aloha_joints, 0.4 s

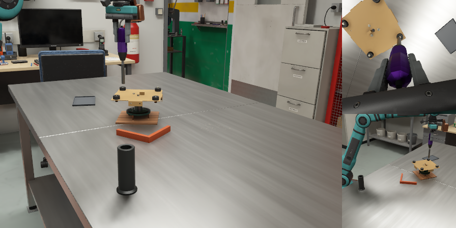R joints -34 18 68 0 94 -6, 701 430 292, 0 0 -100, -64 77 0, 34. Base. Camera 198 -794 398, 49 82 -29, 86 -51 2
[-0.590, 0.311, 1.181, -0.001, 1.648, -0.104, 0.31, 0.000, 0.000, 0.000]

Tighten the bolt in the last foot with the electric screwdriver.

[-0.500, 0.413, 1.014, -0.002, 1.714, -0.195, 0.21, 0.000, 0.000, 0.000]
